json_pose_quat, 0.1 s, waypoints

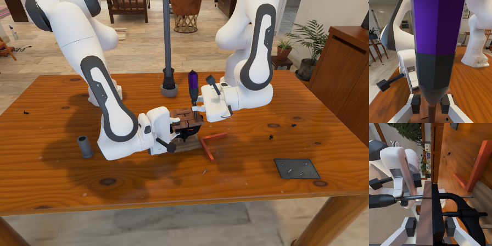R 479 25 133, -40 92 0, 0 0 -100, 44. L 439 96 208, -2 -99 -14, -100 2 0, 30. Camera 1118 3 669, -78 6 -63, 7 100 1
{"right": {"position": [0.479, 0.025, 0.133], "rotation": [0.692, -0.692, -0.143, 0.146], "gripper": 0.044}, "left": {"position": [0.439, 0.096, 0.208], "rotation": [0.467, 0.529, -0.540, 0.458], "gripper": 0.030}}

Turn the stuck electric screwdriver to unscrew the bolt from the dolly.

{"right": {"position": [0.478, 0.024, 0.133], "rotation": [0.694, -0.691, -0.143, 0.145], "gripper": 0.004}, "left": {"position": [0.439, 0.097, 0.207], "rotation": [0.500, 0.494, -0.572, 0.423]}}
